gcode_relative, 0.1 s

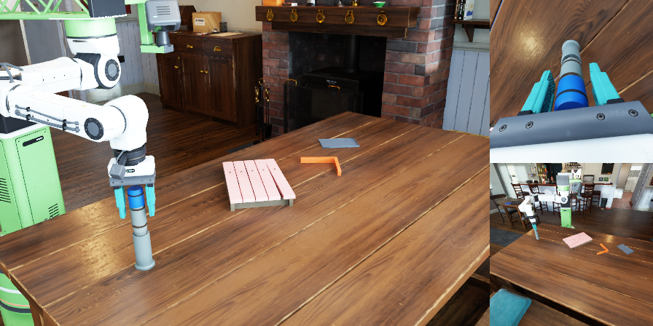R 697 -335 149, -1 0 -100, -85 -52 0, 54. Base. Camera 1329 -1084 625, -40 84 -36, 91 42 -3

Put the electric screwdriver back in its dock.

G91 G1 X0.2 Y0.6 Z15.0
